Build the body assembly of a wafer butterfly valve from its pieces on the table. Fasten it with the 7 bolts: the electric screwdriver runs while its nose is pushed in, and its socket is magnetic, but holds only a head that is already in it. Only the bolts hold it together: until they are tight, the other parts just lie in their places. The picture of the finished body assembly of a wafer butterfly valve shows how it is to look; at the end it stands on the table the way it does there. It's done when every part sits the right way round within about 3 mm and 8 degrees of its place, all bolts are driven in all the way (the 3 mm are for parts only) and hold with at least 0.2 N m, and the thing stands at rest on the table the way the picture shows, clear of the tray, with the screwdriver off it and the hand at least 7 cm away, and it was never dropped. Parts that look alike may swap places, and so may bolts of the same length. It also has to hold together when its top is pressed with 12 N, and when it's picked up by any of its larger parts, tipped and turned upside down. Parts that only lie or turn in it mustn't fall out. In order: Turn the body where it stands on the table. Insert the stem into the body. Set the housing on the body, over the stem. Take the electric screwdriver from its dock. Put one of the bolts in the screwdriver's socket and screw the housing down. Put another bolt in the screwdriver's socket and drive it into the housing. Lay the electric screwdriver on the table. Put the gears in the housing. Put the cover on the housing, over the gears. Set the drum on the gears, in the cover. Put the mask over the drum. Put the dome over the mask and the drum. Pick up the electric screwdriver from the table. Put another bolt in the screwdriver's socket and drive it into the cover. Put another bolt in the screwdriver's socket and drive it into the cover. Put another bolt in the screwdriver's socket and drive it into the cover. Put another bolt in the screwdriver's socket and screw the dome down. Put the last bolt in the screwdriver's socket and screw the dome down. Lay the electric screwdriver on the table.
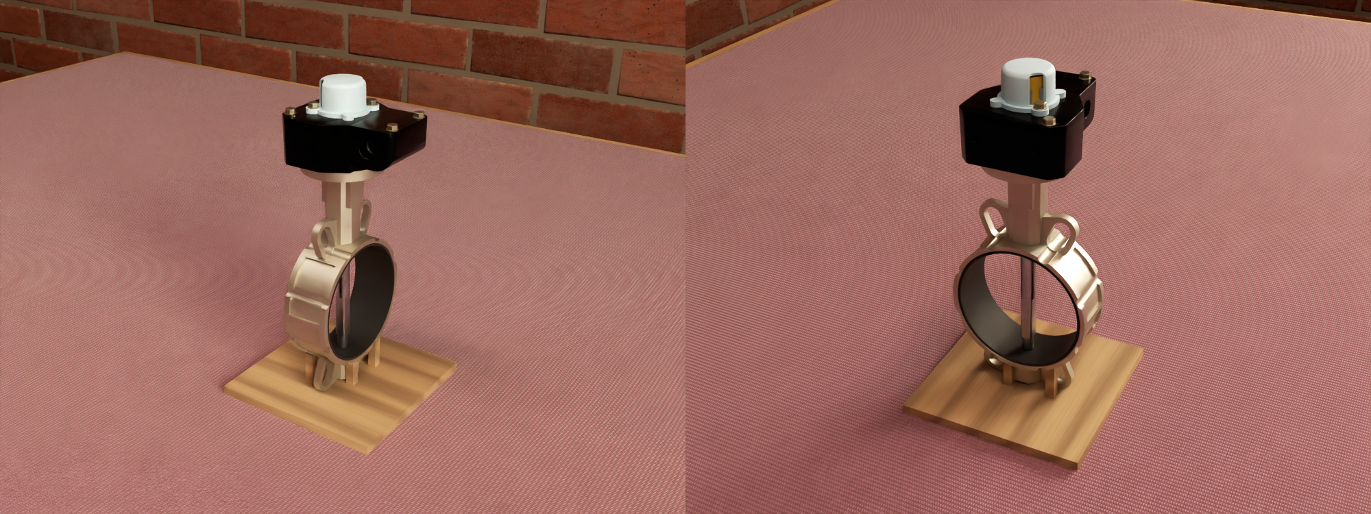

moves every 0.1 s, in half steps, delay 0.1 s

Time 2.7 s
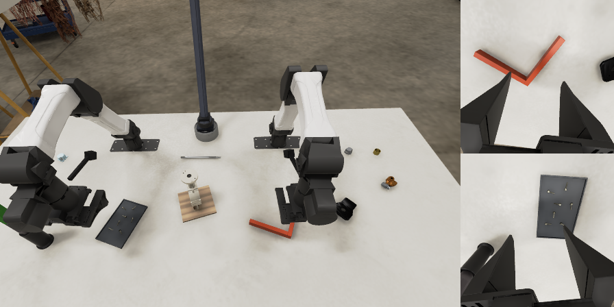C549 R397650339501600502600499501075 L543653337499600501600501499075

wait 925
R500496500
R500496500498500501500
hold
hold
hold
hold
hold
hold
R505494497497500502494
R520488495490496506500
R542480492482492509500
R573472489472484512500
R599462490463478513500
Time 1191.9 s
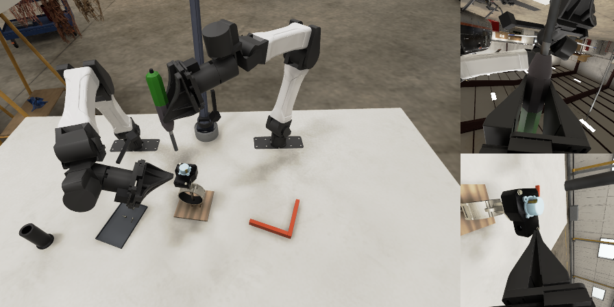C549 R461623344589545502544412516001 L459584357412516456543491410030

R463482492520528521512 L496462551460534499500
R462482495520532521500 L493466555460536499500
R465490495521530520500 L495466554461536500500
R468498501521530520500 L496464551462534502500
R472506503523528519500 L498460548463532504500
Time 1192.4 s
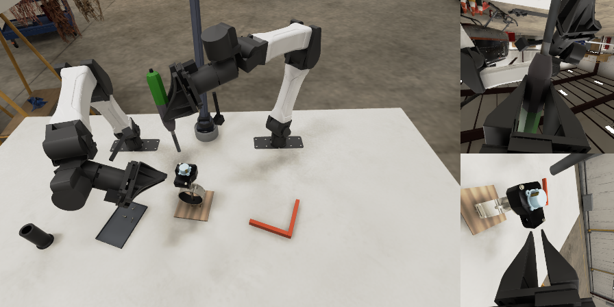C549 R455623343585553497553415500013 L458588363407520468528478407030

R469514500526530520500 L499460552463534504500
R463520496529536522500 L498462559458540504500
R459524494530542524500 L498464567454544504500
R456524493532546525500 L500466574452548505500
R456522493532548525500 L502464578450552506500
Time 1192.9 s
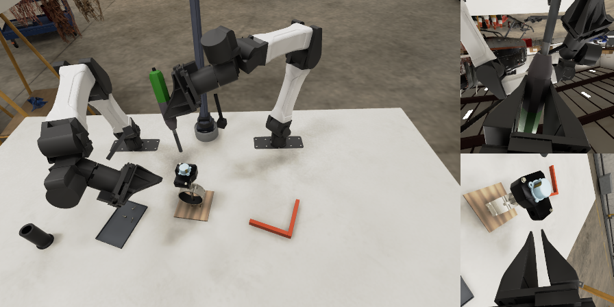C549 R452625342579561493559421482013 L457591368405523481511465407030

R455522492532550525500 L503460580450552509500
R454522490532550525500 L506456580449554512500
R453526491533552524500 L508454584448554515500
R452528494533552524500 L510454587447554517500
R451530496532554523500 L513452588449554519500
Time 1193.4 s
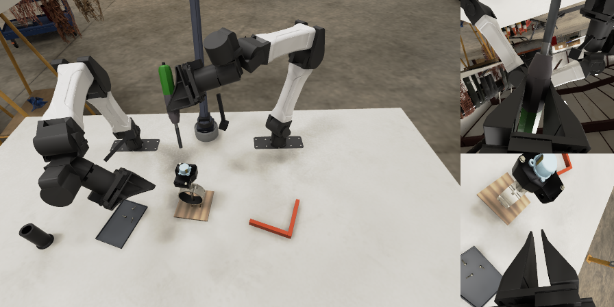C549 R446629340568572486561434456013 L458593378403526500487449415030

R450530497532554523500 L514452590448554522500
R448530499530554524500 L516450586452552524500
R448528499528554523500 L516450581454548525500
R446530500528556523500 L516450574458544527500
R445532502528556523500 L516450565464538526500
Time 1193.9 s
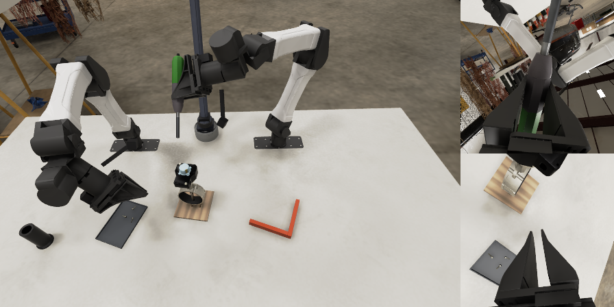C549 R439635338555581483552450431013 L460592390405524519470433432030

R444532501528556523500 L514452555468532524500
R443532502525556522500 L513454546474526523500
R441532503525556522500 L509456539
R439534506523556523500 L508460533
R437534507523558523500 L506462529485514518500
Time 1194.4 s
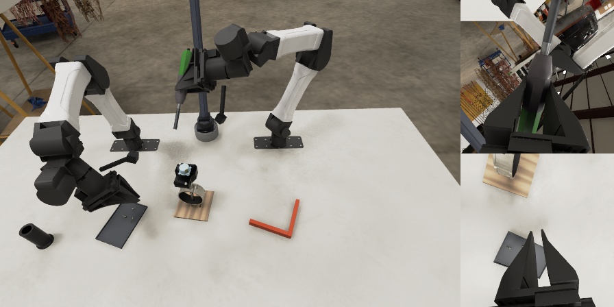C549 R432641337541589482535466413013 L462590396407523528465425444030

R436536510522558524500 L502456520485510518500
R434536511522558524500 L499450510486508520500
R431536506517558525500 L499446505485506521500
R430534495511558526500
R426538497509558527500 L499446505
